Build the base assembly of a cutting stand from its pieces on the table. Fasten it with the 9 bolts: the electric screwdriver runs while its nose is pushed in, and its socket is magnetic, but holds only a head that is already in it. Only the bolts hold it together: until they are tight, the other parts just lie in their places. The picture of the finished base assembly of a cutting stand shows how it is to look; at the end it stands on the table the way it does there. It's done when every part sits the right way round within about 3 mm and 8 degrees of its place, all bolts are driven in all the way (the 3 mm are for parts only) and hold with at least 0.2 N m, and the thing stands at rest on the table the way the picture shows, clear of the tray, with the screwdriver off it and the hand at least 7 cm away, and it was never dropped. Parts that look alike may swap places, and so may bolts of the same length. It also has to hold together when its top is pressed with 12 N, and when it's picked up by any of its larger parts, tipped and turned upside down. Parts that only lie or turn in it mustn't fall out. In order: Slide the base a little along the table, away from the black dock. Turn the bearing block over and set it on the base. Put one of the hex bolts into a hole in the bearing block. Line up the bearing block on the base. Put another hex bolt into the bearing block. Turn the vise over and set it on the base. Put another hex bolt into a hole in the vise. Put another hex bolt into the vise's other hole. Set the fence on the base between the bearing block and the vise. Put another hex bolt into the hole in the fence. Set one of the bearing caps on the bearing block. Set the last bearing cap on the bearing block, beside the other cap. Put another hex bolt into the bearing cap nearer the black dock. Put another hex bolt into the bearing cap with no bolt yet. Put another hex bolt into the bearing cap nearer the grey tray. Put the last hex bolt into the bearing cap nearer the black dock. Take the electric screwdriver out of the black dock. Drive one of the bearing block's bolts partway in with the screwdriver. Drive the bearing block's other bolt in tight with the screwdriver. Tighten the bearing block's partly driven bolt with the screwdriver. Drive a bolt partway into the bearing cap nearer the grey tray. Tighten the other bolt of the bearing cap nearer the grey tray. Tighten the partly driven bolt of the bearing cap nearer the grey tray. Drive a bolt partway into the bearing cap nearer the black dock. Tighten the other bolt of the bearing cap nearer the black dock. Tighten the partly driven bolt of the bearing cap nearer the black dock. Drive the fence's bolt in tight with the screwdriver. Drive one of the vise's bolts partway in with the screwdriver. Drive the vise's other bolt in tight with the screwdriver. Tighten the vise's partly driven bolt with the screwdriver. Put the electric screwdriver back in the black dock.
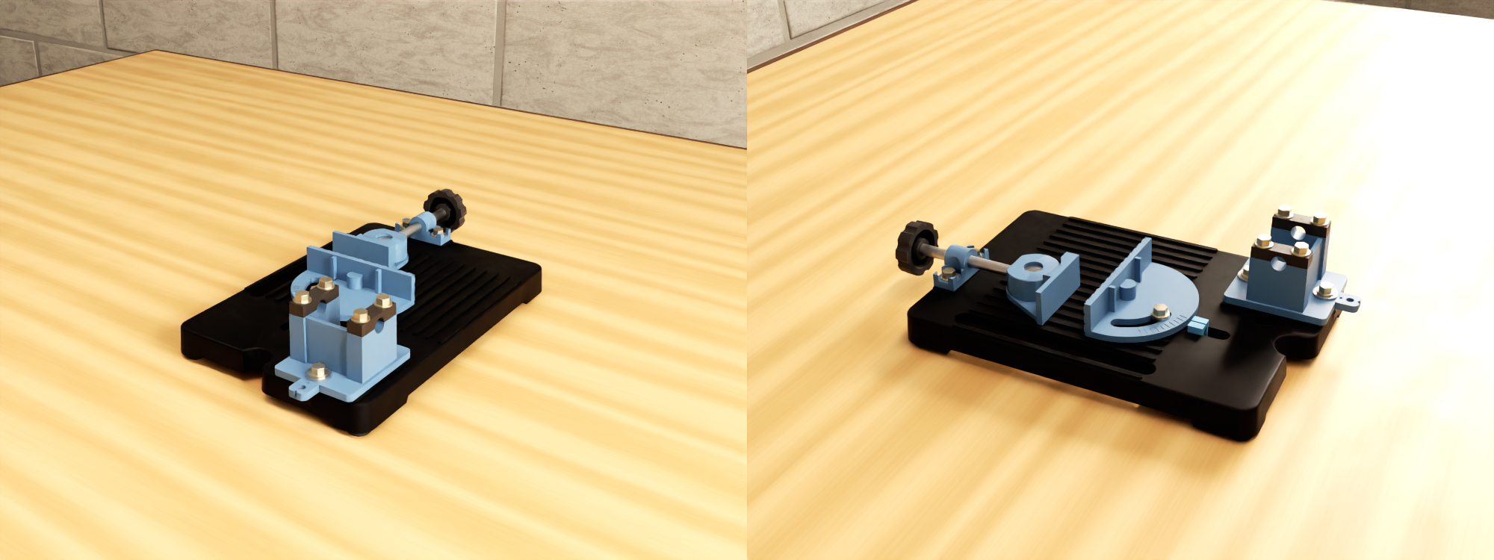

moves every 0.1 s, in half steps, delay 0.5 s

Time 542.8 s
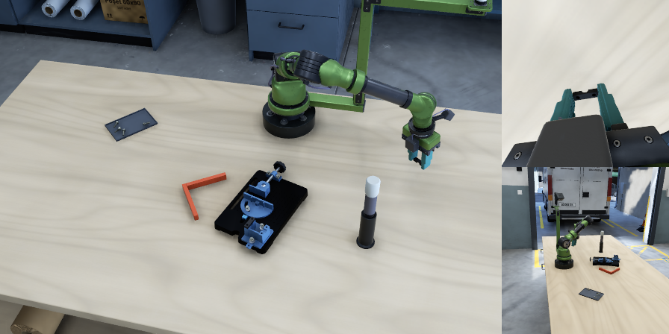C544 R600809565512599509444499583036e523722570

R408494453498528501500
R409494450498528501500
R410494448500528500500
R411494450500530500500e447498524
R409494450499530498500
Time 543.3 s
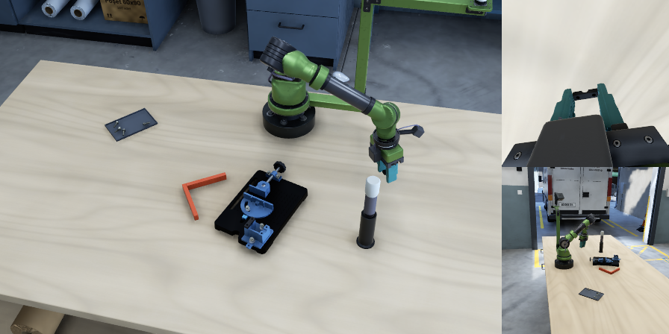C544 R575807552513599504469500595036e502716576

R409494450499528498500
R409494450497528499500
R409494450497528499500
R411494450499528498500e465510514
R409494450501528497500
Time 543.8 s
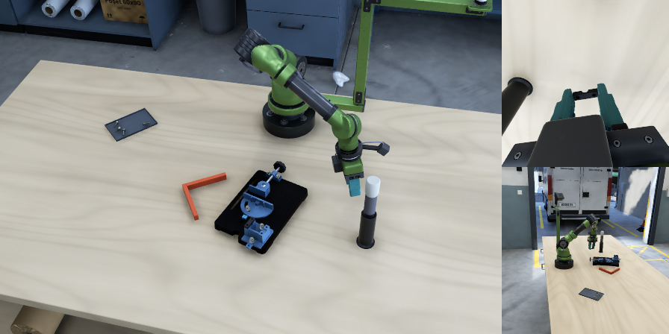C544 R550805538515599500496501600036e487715583

R409494450499528498500
R409494450499528498500
R410494452499528498500e473522502
R414494453499526496500
R419494455499526496500
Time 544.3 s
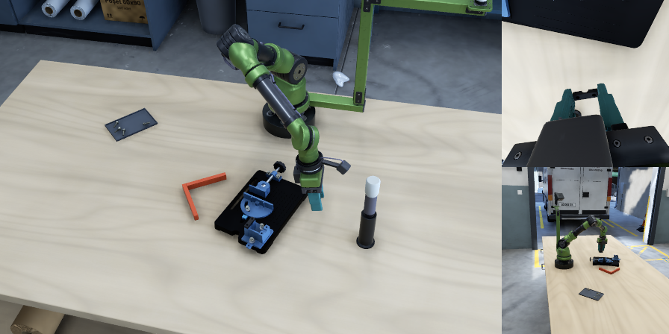C544 R524803524516599495523501597036e477716588

R428496460501522497500
R444500469499516498500
R472500483
R492500497500502500500
hold
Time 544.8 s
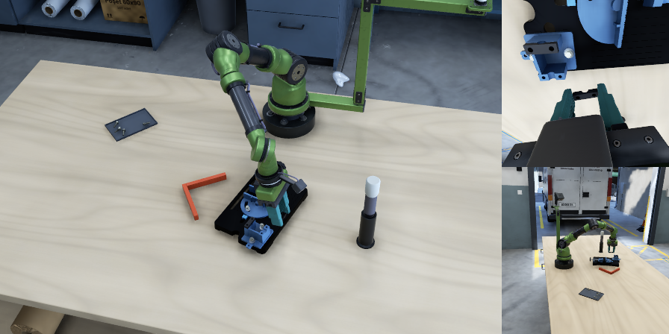C544 R502802512517598491545501589036e472720589

hold
hold
hold
hold
hold
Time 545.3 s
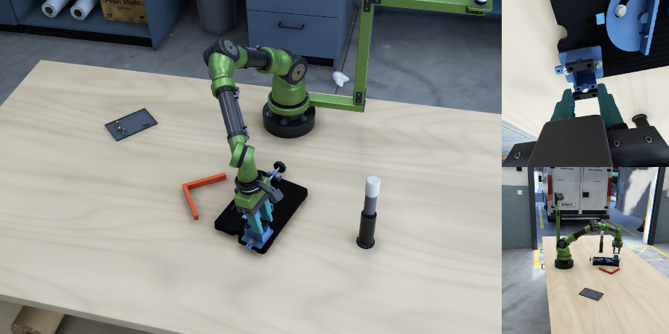C544 R493802507517598489554500584036e470724587

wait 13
R502502499
R502506499498502501500
R502510499
R499508498
R500508500
R500506500
R500506500
R500506500
R500506500
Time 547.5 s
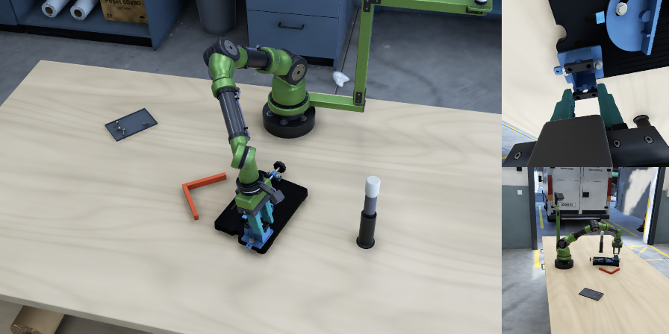C544 R493803507517598488555500584036e470724587

R498506501
hold
R500500500
hold
hold
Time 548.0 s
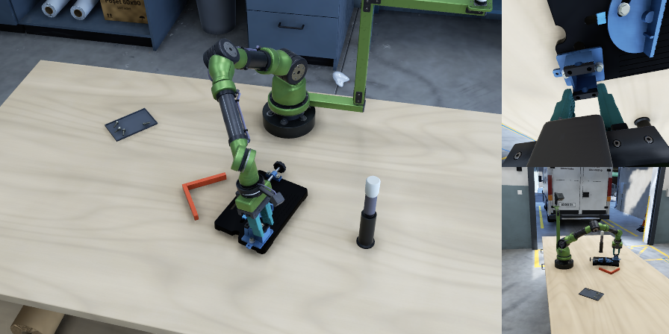C544 R493805507517598488554501584036e470724587

hold
hold
hold
hold
hold
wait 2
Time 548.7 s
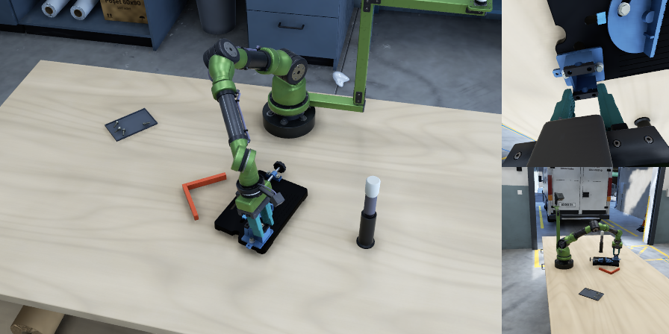C544 R493805507517598488554500584036e470724586

hold
R500500500500500500514
R498500501500500500509
hold
R500500500
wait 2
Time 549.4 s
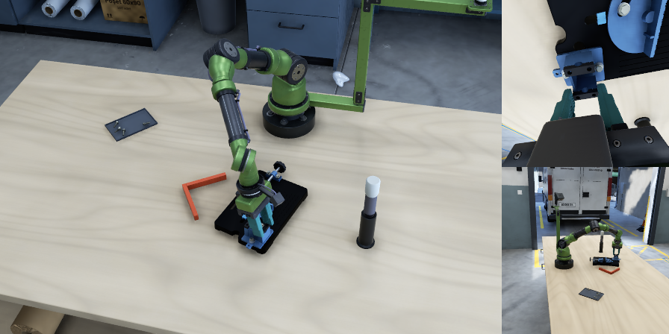C544 R493805507517598488554500584036e470724586

hold
hold
hold
hold
hold
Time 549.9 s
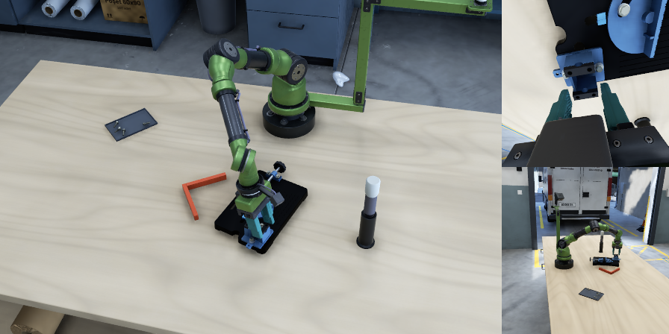C544 R493805507517598488554500584045e470724587

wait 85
R498494501
R496480501
R493466505500502500478
R486462512
R474468528501506502500
R457486548497514503500
R443502562495520504500e478468569
R436510571494524502500
R435512574494524502500
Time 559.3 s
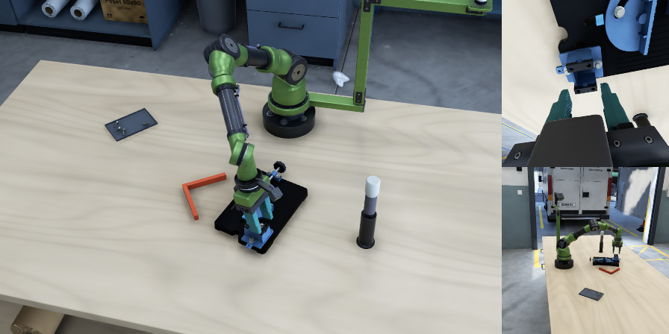C544 R492799508517598488555501583045e470722588

R435512574495524504500e514458568
R432510573494524502500e534452557
R430510573494524502500e539454549
R430510573493524503500e542462541
R433510574492524501500
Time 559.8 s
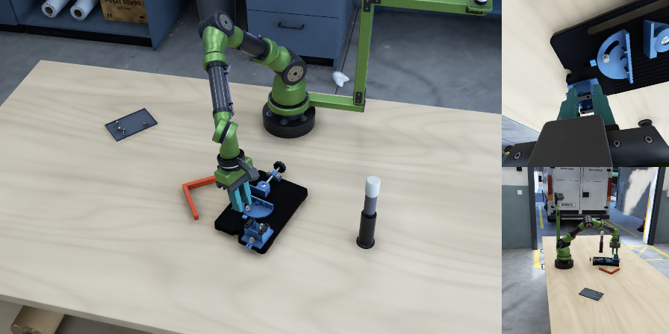C544 R476798525511598481570506572023e466712608

R433510574492524501500
R431510575492522501500
R433510574492522501500
R433510574492524501500
R433510574491524499500
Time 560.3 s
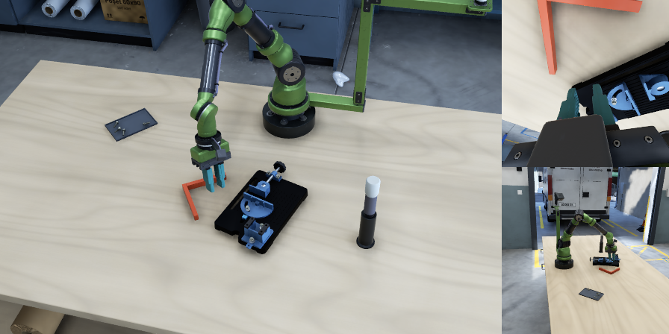C544 R457801546504596473584512553023e477701621

R433510574491522499500
R433510574491522499500
R431512575488522498500
R431512575488522498500
R433510574488522498500
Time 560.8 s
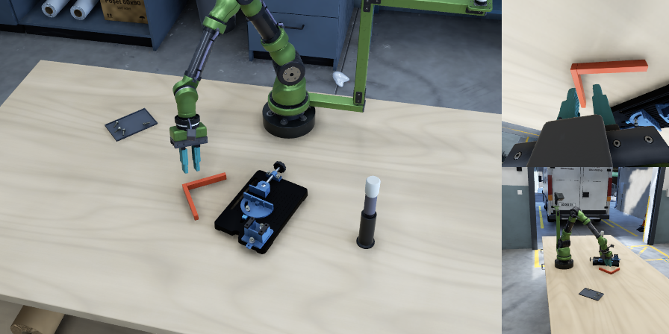C544 R438804567496593464593516532023e483697625

R433510574488522498500
R433510574488522498500
R433510574488522498500
R433510574488522496500
R431508575488522496500
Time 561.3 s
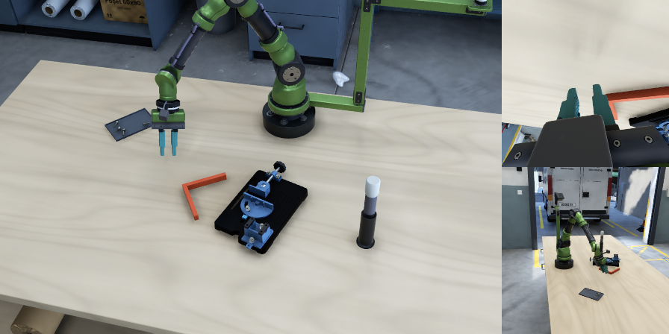C544 R422807586490590457598516512023e479698626

R431508575488520496500
R432508573488520496500e444554490
R432510573485520495500e444562488
R434510572485520495500e441570493
R437508573487520494500e443578497
